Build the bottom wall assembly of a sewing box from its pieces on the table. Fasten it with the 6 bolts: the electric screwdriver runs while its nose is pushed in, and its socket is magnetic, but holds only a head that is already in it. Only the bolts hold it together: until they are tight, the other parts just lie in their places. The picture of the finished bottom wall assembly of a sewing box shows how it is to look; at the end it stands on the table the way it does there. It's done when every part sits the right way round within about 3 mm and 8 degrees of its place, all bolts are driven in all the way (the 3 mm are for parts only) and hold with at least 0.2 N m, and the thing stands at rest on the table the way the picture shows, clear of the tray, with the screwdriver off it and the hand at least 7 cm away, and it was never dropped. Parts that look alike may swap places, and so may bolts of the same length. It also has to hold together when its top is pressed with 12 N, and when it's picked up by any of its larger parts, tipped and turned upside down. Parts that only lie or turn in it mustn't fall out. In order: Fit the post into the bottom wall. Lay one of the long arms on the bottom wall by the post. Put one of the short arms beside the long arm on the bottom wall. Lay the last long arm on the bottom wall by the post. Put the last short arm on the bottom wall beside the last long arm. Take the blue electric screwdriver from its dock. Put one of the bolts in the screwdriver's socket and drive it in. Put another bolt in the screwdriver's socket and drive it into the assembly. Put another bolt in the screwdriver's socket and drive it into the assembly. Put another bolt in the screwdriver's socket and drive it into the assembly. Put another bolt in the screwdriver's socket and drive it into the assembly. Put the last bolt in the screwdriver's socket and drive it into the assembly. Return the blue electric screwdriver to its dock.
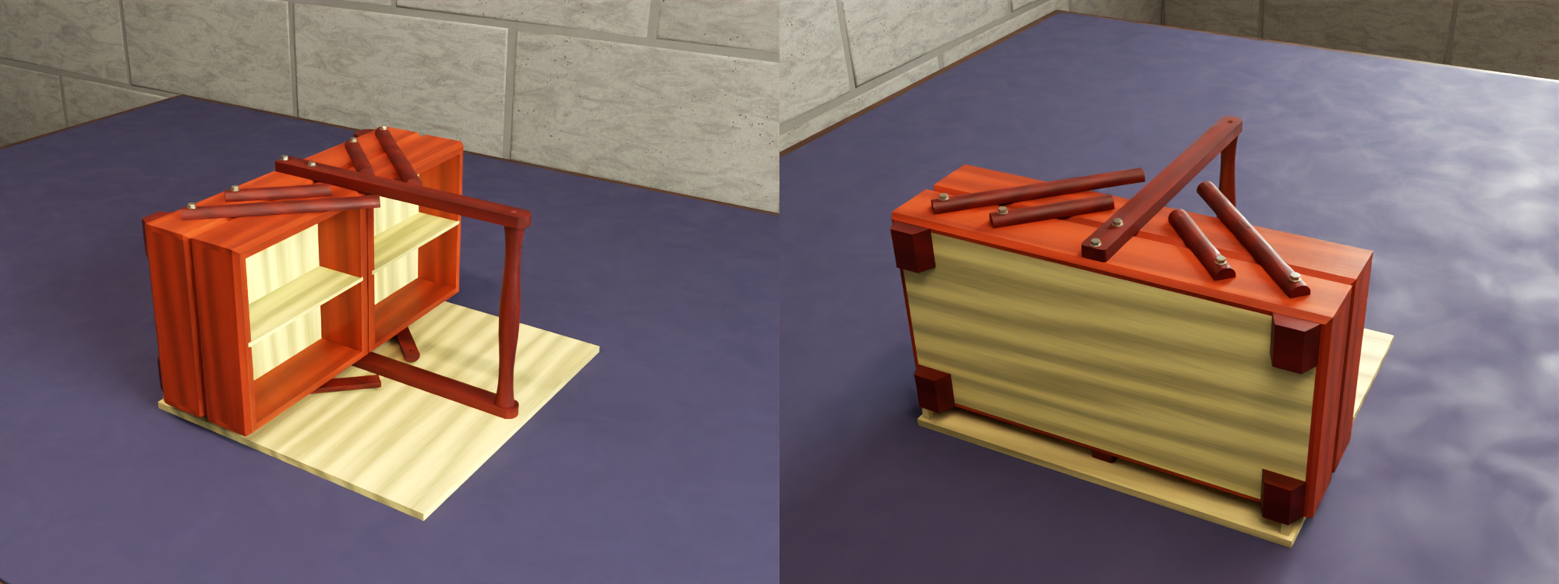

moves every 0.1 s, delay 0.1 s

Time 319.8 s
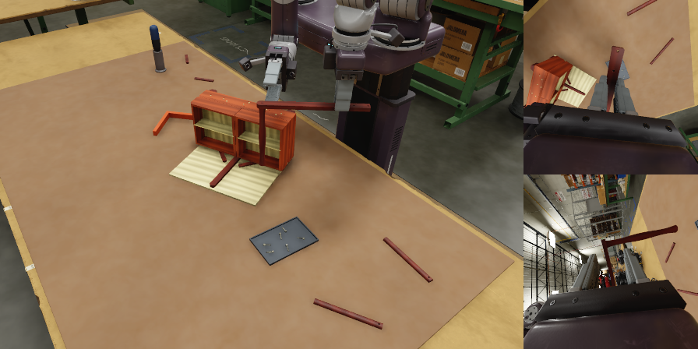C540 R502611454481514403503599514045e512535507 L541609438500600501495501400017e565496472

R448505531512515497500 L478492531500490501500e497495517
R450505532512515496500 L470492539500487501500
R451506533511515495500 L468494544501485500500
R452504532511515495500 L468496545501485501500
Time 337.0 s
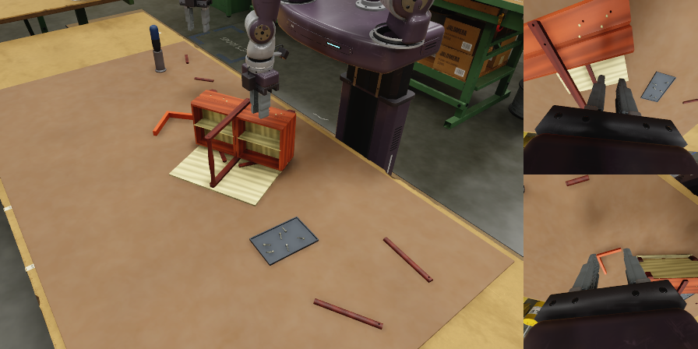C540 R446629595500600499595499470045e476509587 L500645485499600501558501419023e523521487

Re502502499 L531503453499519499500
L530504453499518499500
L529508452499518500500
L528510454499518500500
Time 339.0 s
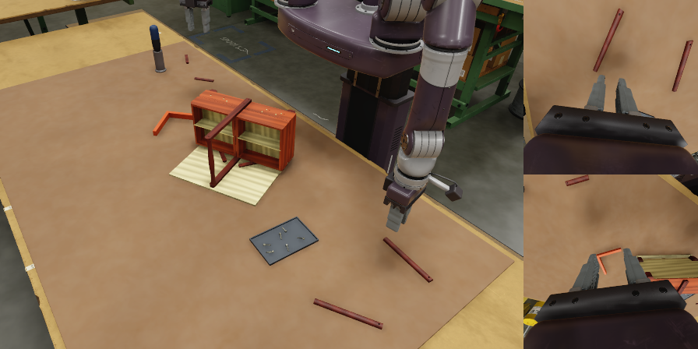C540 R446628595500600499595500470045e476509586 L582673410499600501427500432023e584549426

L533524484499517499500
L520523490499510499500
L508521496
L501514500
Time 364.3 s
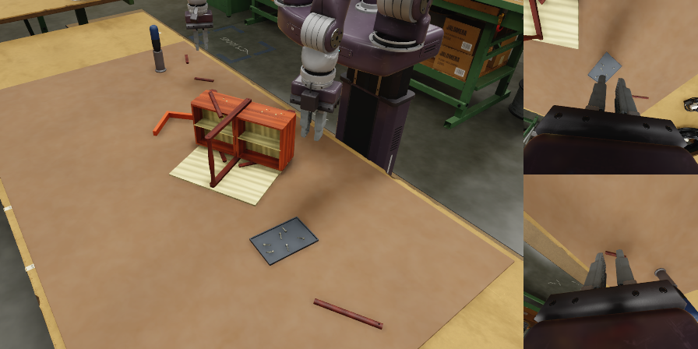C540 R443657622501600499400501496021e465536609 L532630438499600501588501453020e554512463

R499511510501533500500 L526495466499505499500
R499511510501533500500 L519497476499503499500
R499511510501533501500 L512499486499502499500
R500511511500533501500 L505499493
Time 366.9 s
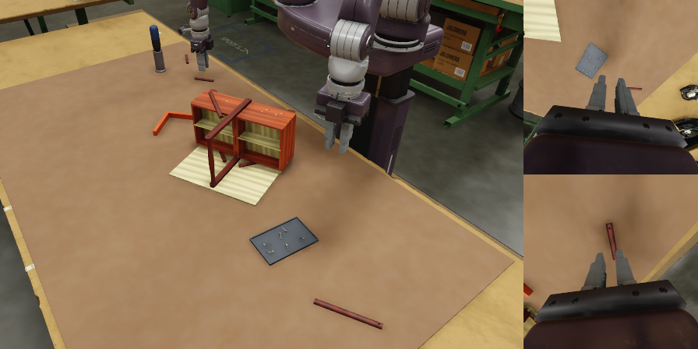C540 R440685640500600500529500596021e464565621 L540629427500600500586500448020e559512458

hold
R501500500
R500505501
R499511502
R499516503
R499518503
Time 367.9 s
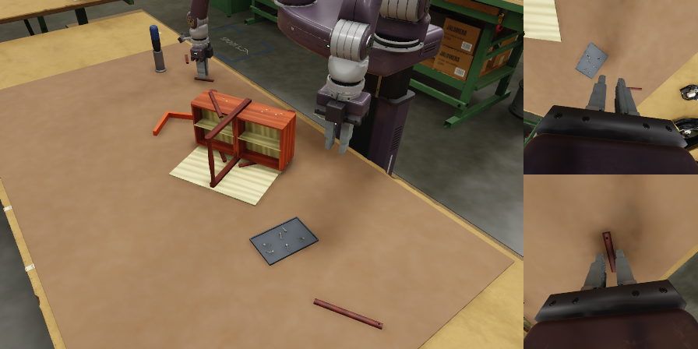C540 R439696642501600499529500596021e464578621 L540628427500600500586500448020e559512458

R501507500
R501504500
R501501500
hold
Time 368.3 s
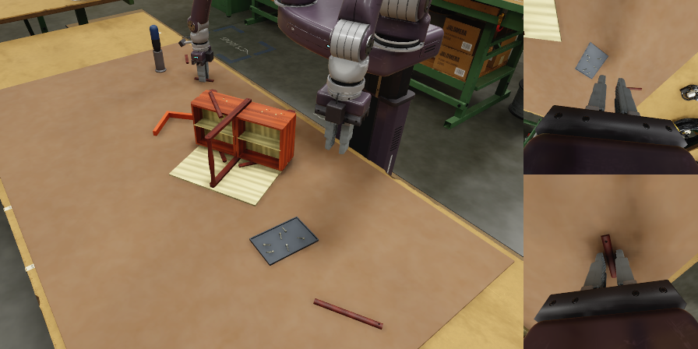C540 R439699642500600500529500596021e465580621 L540628427500600500586500448020e559512458

hold
hold
hold
hold
R501500499
R501501499
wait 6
R501499500
R501497500
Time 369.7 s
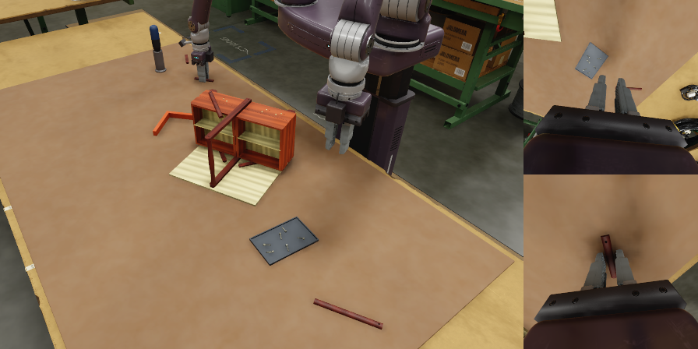C540 R439699642500600500529500596021e465580621 L540629427500600500586500448020e559512458

hold
hold
R501498499
hold
hold
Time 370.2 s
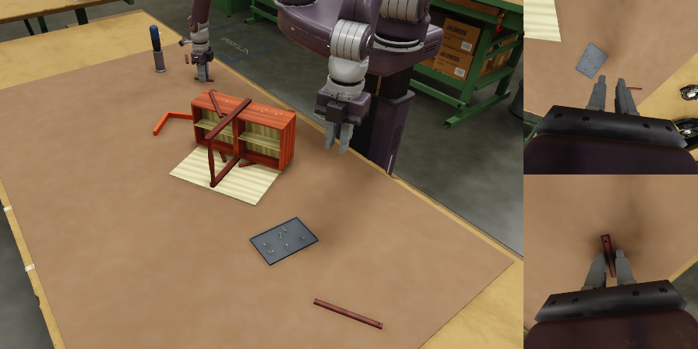C540 R439698642500600500529500596021e465580621 L540628427500600500586500448020e559512458

R501499500500500500497
R501499500500500500496
R501499500500500500497
hold
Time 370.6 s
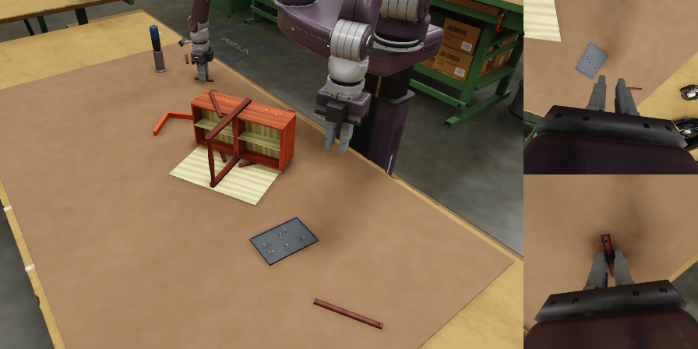C540 R439698642500600500529500596015e465580621 L540628427500600500586500448020e559512458

R501499500500500500497
hold
R501498499500500500497
hold
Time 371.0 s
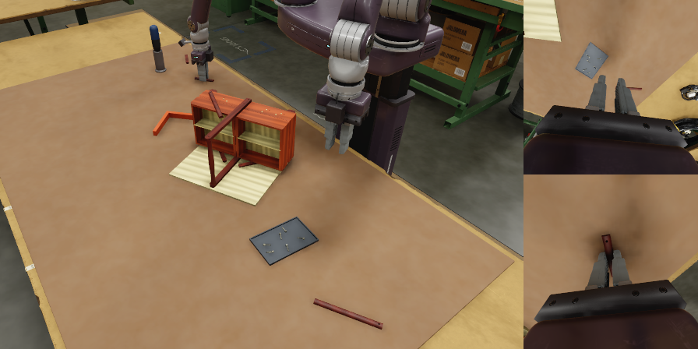C540 R439698642501600500529500596013e465580621 L540629427500600500586500448020e559512458

R501499500
R501499500500500501496
R501499500500500501508
hold
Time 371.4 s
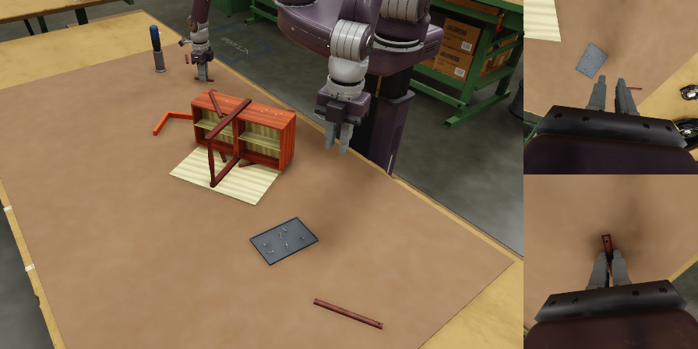C540 R439698642500600500529500596012e465580621 L540628427500600500586500448020e559512458

hold
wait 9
R501498499500500500490
R501490499
R501479498500499500500
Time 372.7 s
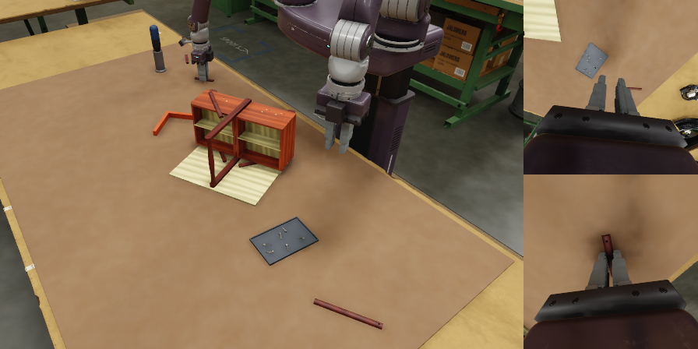C540 R439698642500600499529500596012e465580621 L540629427500600500586500448020e559512458

R501468496500496500500
R502463492500491500500
R504468485499483499500
R504476477499474499500
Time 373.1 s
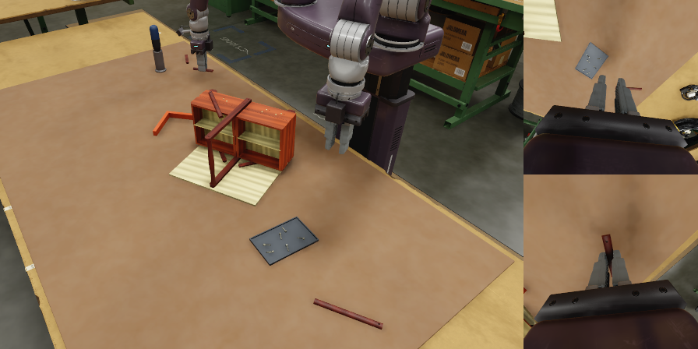C540 R439683639500600500515500599012e464563620 L540629427500600500586500448020e559512458

R504482472500469499500
R504483471500468500500
R505483470499468500500e493477486
R504482470499467499500 Le500500501
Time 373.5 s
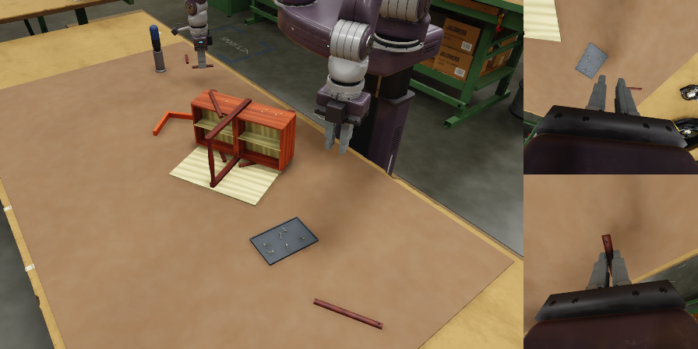C540 R440677628500600501475499597012e462556615 L540629427500600500586500448020e559512458

R504483471499467500500
R505484472499467500500
R504482473500467500500
R505483472500466499500
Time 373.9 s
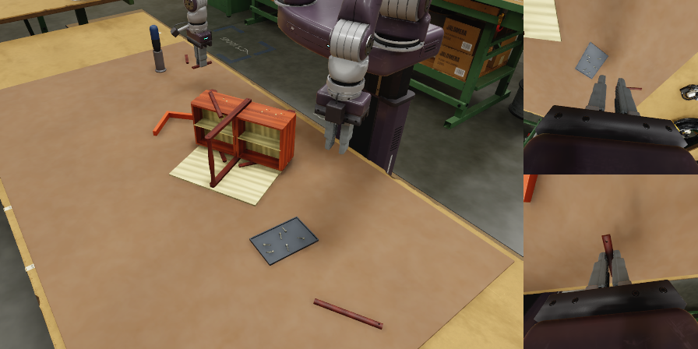C540 R442669615500600500428500569012e460545605 L540628427500600500586500448020e559512458

R504482472499466499500
R504482472499466500500
R504482472499466500500
R504483472500465500500
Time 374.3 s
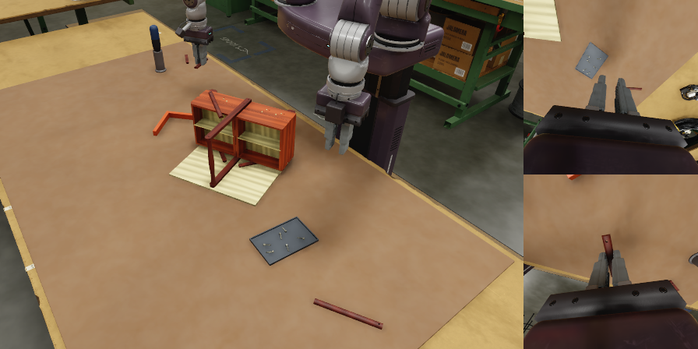C540 R444663604500600500405500531012e460539599 L540629427500600500586500448020e559512458

R504484472500465499500
R504484472500465499500
R504483472499465500500
R505483472499465500500
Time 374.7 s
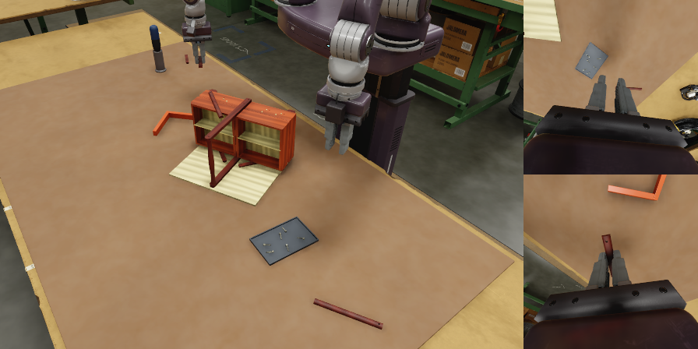C540 R445656592500600501402500479012e461531589 L540629427500600500586500448020e559512458

R504483472499464500500
R503483471500464500500e502484477
R503485471500464500500 Le500500500
R502489471500465500500
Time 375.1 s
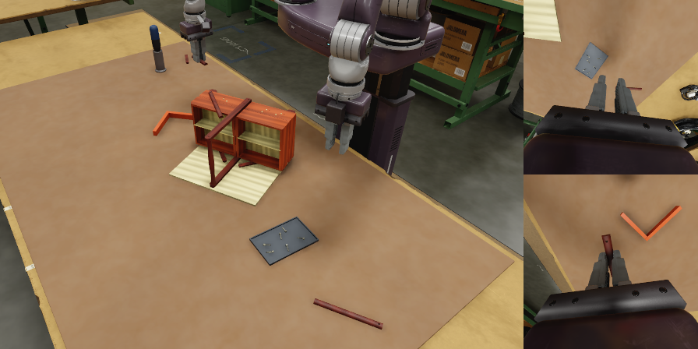C540 R446648580500600501427500432012e463524579 L540628427500600500586500448020e559512458

R503493472499465499500
R503494472499465499500
R504497472499466500500
R504498472500466500500
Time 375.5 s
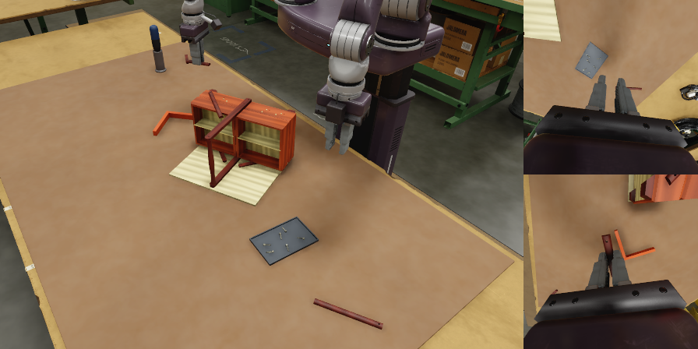C540 R448646566500600500477500403012e465521567 L540629427500600500586500448020e559512459

R506498472500466500500
R508498472499466500500
R509498473499467500500
R510499474500467500500
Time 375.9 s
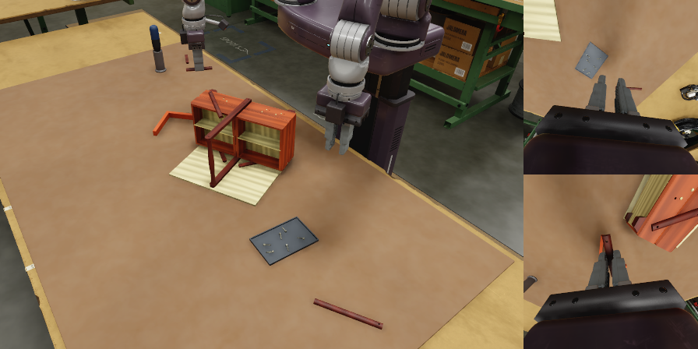C540 R450645556500600500522500402012e466521560 L540629427500600500586500448020e559512459

R512499475500467500500
R514500476499467500500
R516500476499466500500
R516499476500466500500
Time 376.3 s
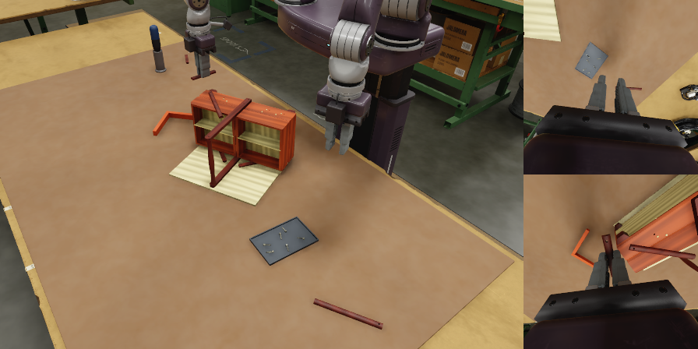C540 R455645545500600500566500425012e469520551 L540629427500600500586500448020e559512459

R517499477500466499500
R517500477500466499500
R516500476499466500500
R516499476499466500500
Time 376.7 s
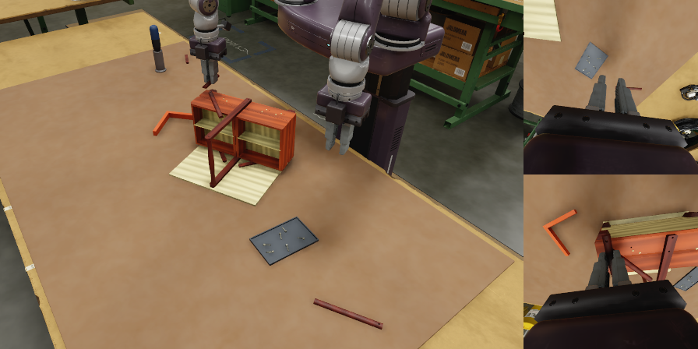C540 R463645533500600501596500473012e475520541 L540629427500600500586500448020e559512459

R517499476500466500500
R516499477500467500500
R514504481499472500500
R511510487499479500500
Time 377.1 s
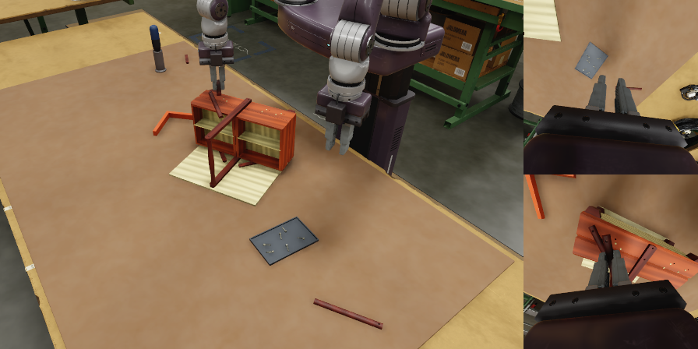C540 R469646523500600501598500521012e480520533 L540629427500600500586500448020e559512459

R507513493500489500500
R503513498500496500500
R501509500
hold
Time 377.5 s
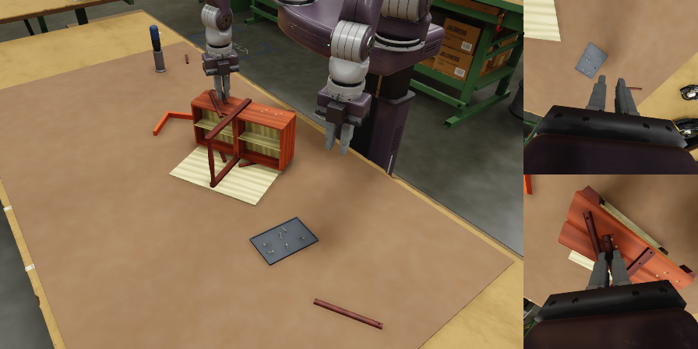C540 R471651521500600500595500531012e479525529 L540629427500600500586500448020e559512459

hold
hold
hold
R500499501
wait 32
R502502502
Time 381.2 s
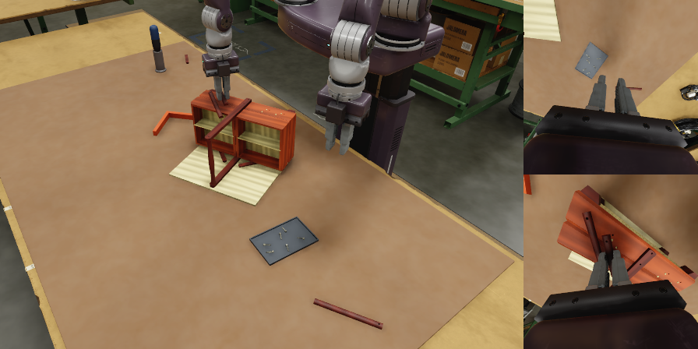C540 R471651521500600500595500531012e479525529 L540629427500600500586500448020e559512459

R504505503
R505507503e495506495
R506507503 Le499500500
R504506503e496506495
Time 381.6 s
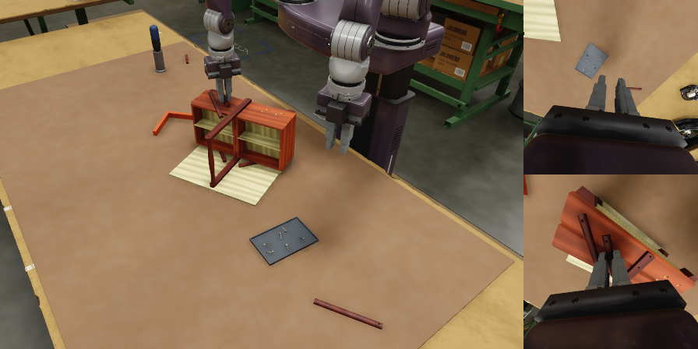C540 R472654522500600500595500531012e478528528 L540629427500600500586500448020e559512458

R503504502500500500500 Le501502502
R501502501e496503497
R501503501 Le501502502
R500502501
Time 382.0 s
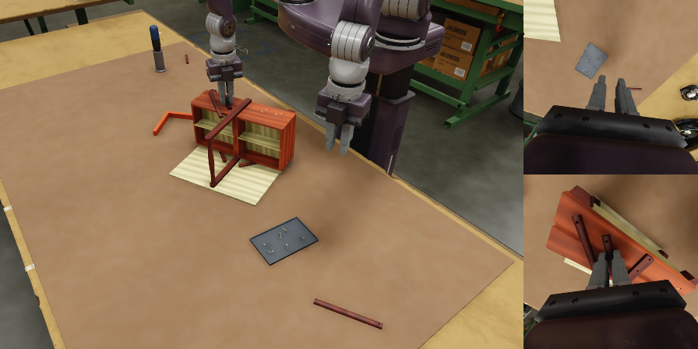C540 R473655522500600500595500531012e478529527 L540628427500600500586500448020e559512458

R500503502
R500502502
hold
hold
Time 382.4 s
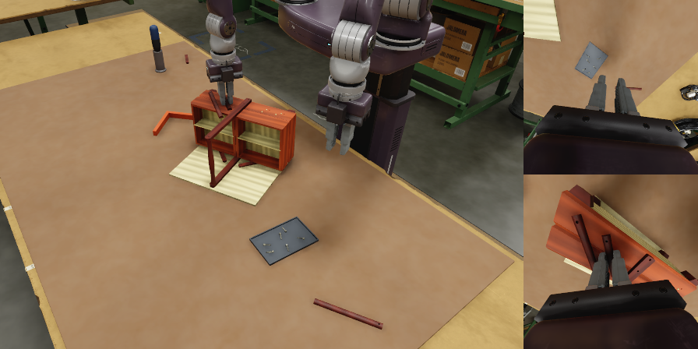C540 R473656522500600500595500531012e477529527 L540629427500600500586500448020e559512458

hold
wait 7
R500501502
R500499502
hold
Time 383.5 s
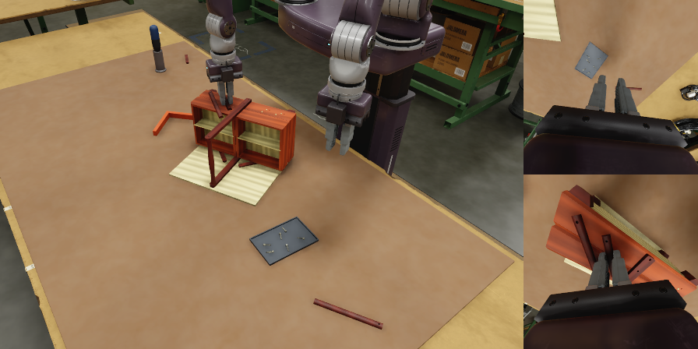C540 R473656522500600500595500531012e477529527 L540629427500600500586500448020e559512458

hold
R500498502500500500514
R500498502500500500508
R500499501
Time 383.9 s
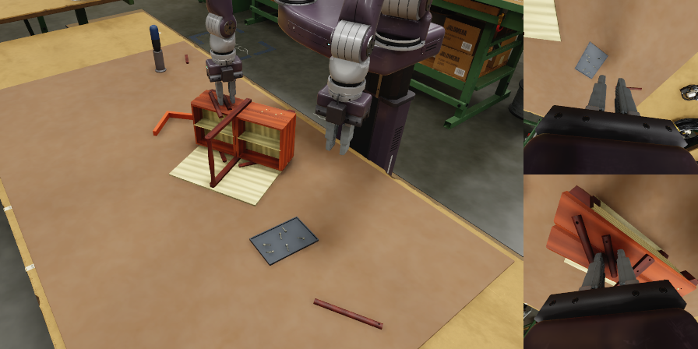C540 R473656523500600500595500531026e477529527 L540629427500600500586500448020e559512458

hold
hold
hold
hold
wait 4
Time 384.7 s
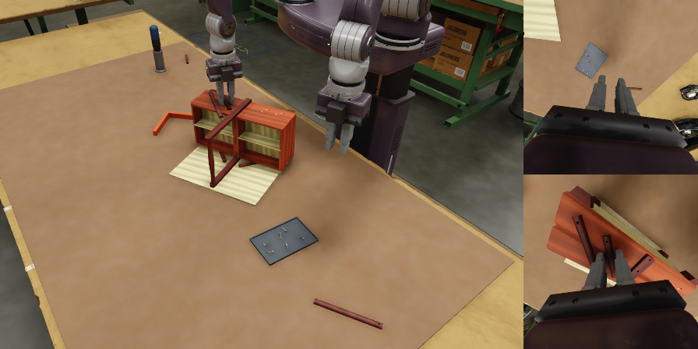C540 R473656522500600500595500531020e478529527 L540629427500600500586500448020e559512458

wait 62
R500494501 L501501499500502500500
R500484500 L502505494500504500500
R498476502500504500500e505478508 L504511486500508500505
R496471506500510500500 L507518477500515500500e498518478
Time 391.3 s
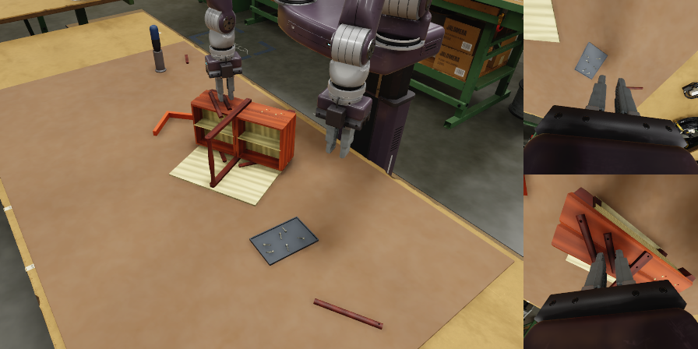C540 R473651522500600500595500530020e479526528 L540630425500600500583500445024e559513457

R491473510500517500500 L509526469499520500497
R488481516500526500500 L510531464499524500500
R484486519500531500500 L510532461499527500500
R482488520500533499500 L510533461499528500500
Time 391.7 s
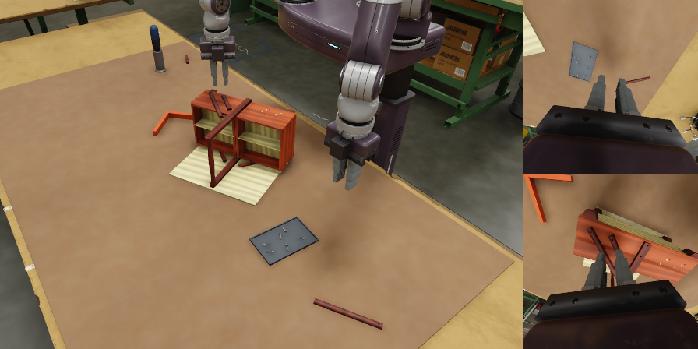C540 R468641527500600500600500500020e481517536 L544642411500600501562501422022e559523445

R482488520500533499500 L511533461499529500500
R483489521501533500500 L512533461498530500500
R483489521501533500500 L513533460498530501500
R482489521501533500500 L511533459498530501500
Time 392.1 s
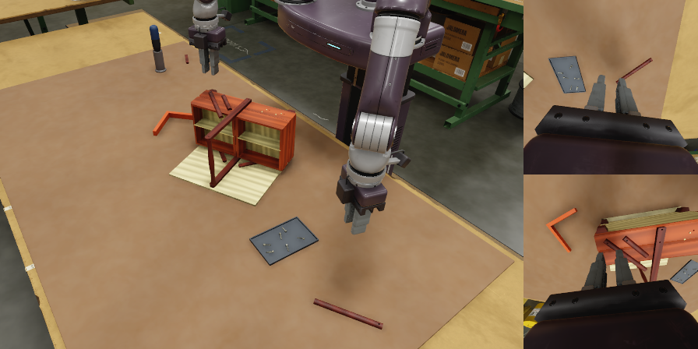C540 R461637535501600500588499453020e478513545 L549657394501600501524501403022e560540432

R482489521500532500500 L510534460499530500500
R482489521500532500500 L510534459499531500500
R483490521501532500500 L509535462498529500500
R484490520501530500500 L508535468498525500500
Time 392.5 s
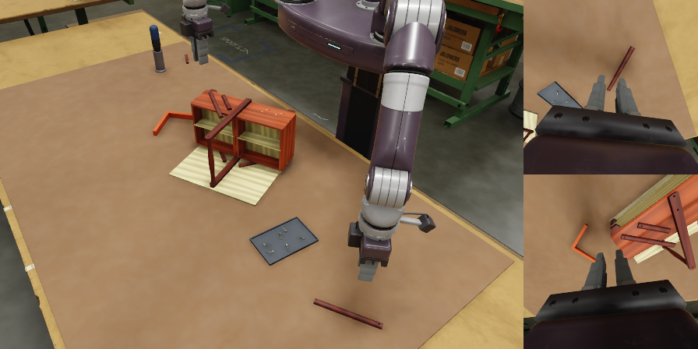C540 R453632544501600499557499418020e477510553 L553672377500600502479502402022e564561423

R486491516500525501500 L506531478498517500500
R490493512500518501500 L503525490498508500500
R495496508501510500500 L501516497
R498499505 L500507500
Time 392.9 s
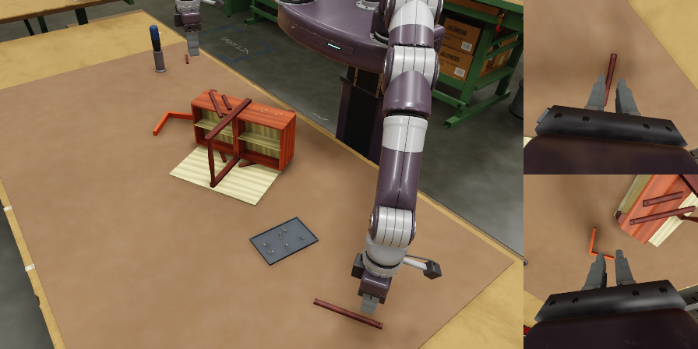C540 R448629549500600500527500404020e477509558 L555684369501600502460502409022e566581420

R499500502500501500500
hold
hold
hold
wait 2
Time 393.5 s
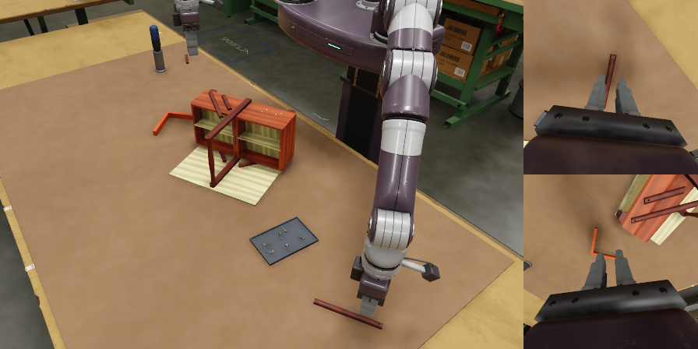C540 R447629550500600500525500403020e477509558 L555686369501600500460501408022e566583421

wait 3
L500502501
L500507501
L500513502
L500517503
